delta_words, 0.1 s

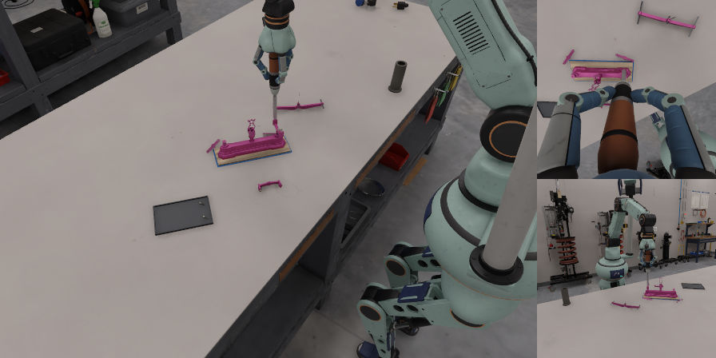R 20 608 961, 1 100 1, 98 -1 -21, 22, tips 0 -26 145, 14 7 142, -15 7 142. Base. Camera 836, 0 73 69, 100 1 0

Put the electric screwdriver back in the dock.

R up 1 tipaway 0 close 15t499531482i483483486m519481484
